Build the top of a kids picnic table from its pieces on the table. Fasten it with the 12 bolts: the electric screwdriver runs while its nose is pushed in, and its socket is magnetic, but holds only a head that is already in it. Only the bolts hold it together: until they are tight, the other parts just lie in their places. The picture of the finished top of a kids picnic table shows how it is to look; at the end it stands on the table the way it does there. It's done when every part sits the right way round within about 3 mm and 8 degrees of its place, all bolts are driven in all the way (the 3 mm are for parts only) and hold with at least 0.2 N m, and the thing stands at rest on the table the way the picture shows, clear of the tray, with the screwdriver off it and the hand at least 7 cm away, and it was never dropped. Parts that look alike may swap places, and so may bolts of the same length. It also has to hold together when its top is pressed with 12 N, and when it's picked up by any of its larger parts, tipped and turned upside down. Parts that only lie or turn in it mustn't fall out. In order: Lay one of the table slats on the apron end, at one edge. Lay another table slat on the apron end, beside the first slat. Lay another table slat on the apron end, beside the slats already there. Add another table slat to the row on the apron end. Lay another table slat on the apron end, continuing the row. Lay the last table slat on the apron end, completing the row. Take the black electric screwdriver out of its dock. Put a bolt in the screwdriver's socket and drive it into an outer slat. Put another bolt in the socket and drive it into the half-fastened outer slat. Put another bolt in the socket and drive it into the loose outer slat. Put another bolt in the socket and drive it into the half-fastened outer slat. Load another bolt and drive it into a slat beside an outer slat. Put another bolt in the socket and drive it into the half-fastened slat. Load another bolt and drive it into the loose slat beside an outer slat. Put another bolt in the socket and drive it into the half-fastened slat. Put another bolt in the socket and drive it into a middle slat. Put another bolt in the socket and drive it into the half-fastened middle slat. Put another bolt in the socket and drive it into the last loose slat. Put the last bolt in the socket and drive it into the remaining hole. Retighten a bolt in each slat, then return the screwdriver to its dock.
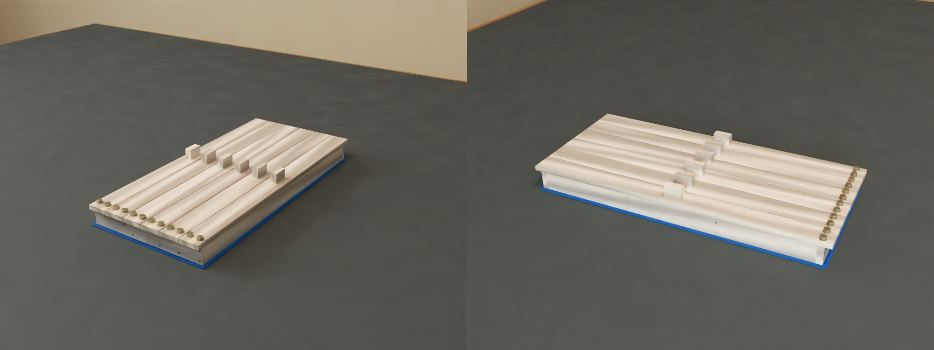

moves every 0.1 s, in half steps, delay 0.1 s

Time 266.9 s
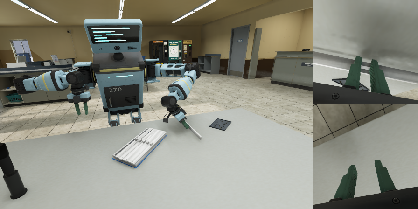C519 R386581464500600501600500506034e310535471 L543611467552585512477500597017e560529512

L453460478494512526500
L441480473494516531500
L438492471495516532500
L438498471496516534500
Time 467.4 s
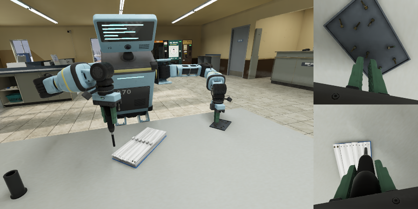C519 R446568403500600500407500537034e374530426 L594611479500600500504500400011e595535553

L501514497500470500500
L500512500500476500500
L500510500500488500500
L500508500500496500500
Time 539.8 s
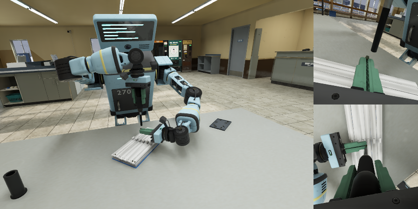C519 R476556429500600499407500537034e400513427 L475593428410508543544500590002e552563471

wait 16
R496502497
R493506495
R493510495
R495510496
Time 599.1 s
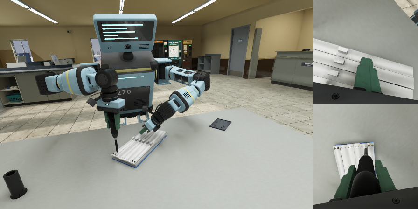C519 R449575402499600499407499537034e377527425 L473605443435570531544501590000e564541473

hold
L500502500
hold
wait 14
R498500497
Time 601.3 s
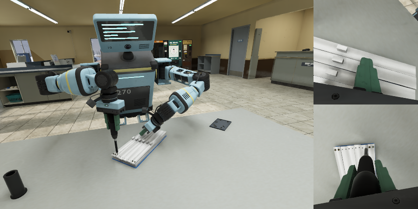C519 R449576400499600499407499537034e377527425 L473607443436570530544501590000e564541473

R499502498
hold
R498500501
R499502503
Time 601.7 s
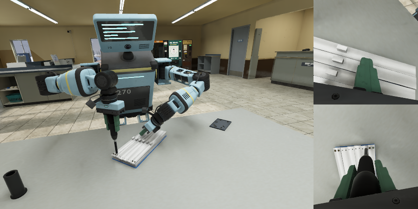C519 R449576400499600499407499537034e377527425 L473607443436570530544501590000e564541473

hold
R500504500
R500498500
hold
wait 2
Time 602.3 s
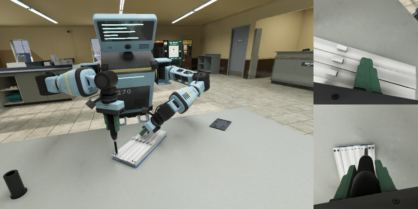C519 R448576400499600499407499537034e376527425 L473607443436570530544501590000e564541473

hold
hold
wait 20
R502496499
hold
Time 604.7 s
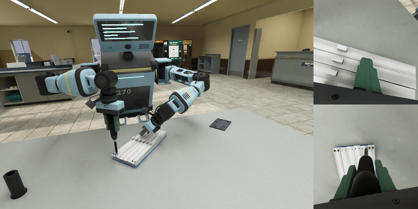C519 R448576400499600499407499537034e376527425 L473607443436570530544501590000e564541473

hold
R500500500
hold
R501502502
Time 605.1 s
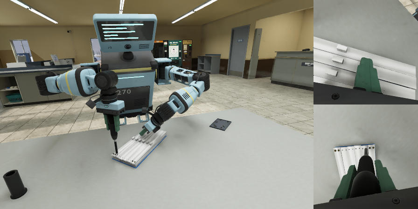C519 R449576400499600499407499537034e377527425 L473607443436570530544501590000e564541473

R501502502
R499504503
R500500500
hold
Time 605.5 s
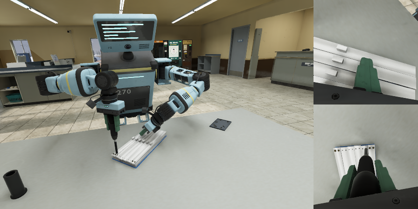C519 R449576400499600499407499538034e377527425 L473607443436570530544501590000e564541473

hold
R501500502
hold
hold
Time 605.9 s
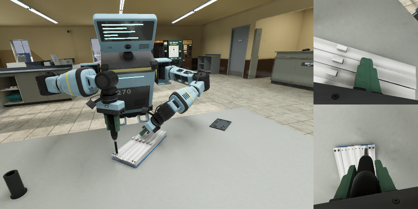C519 R449577400498600499407499537034e377527425 L473607443436570530544501590000e564541473

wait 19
R503500501
R504502503
R502502503
R499500503
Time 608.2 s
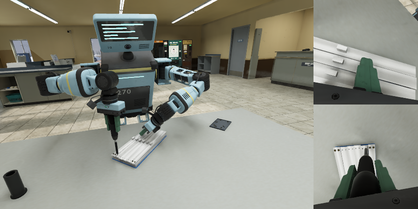C519 R449577401498600499407499538034e377528425 L473607443436570530544501590000e564541473

R497498502
R496498500
R496498497
R500498496
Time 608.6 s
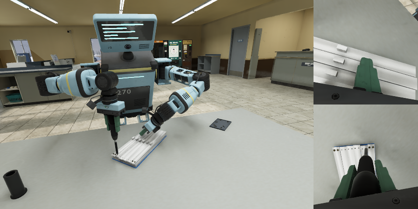C519 R449577401499600499407499538034e376528425 L473607443436570530544501590000e564541473

hold
R503498498
R503498498
R504498500
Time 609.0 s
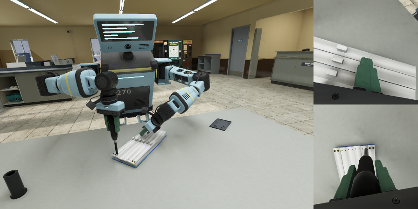C519 R449577400499600500407499537034e377528425 L473607443436570530544501590000e564541473

R504498503
R500498504
hold
R497498502
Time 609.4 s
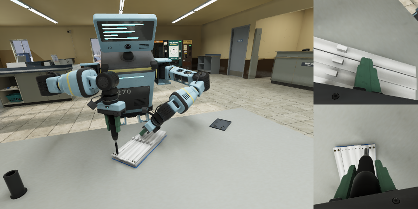C519 R449577401498600499407499537034e377528425 L473607443436570530544501590000e564541473

hold
R497498499
R498498497
R501498497
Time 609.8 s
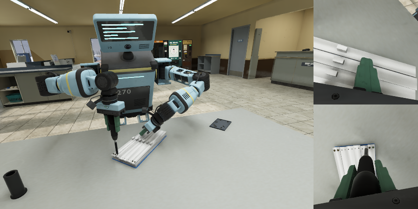C519 R449577401499600499407499537034e377528425 L473607443436570530544501590000e564541473

hold
R503498501
hold
hold
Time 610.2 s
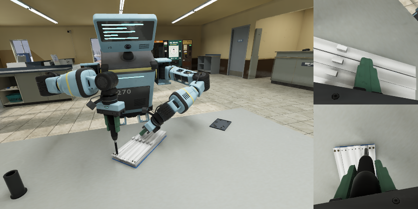C519 R449577400499600499407499537034e377528425 L473607443436570530544501590000e564541473

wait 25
R498500501
hold
R497502499
hold
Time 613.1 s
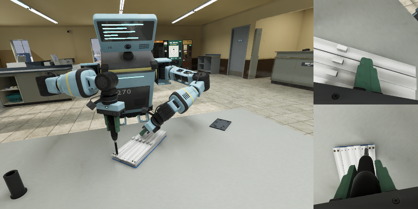C519 R449577400499600499407499537034e377528425 L473607443436570530544501590000e564541473

R500502500
R500502500
R500502500
R500498500
hold
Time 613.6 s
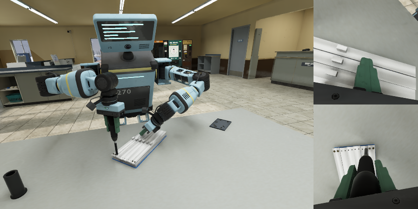C519 R449578400499600500407499537034e376528425 L473607443436570530544501590000e564541473

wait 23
R499500498
R500500496 L500502500
R503500498
R505500502
R502500503
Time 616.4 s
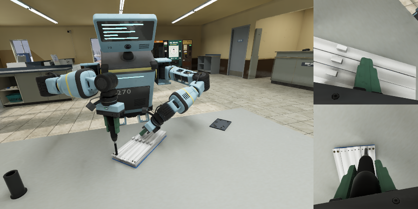C519 R449578400498600500407498537034e377528425 L473607443436570530544501590000e564542473

R498500505
R497500504
R497500502
R497500499
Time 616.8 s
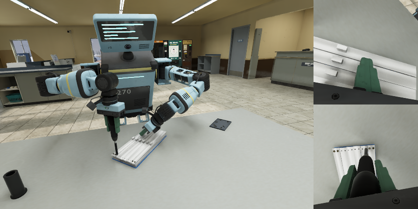C519 R449578400498600499407499538034e376528425 L473608443436570530544501590000e564542473

R496500497
R498500497
R501500497
R503500498
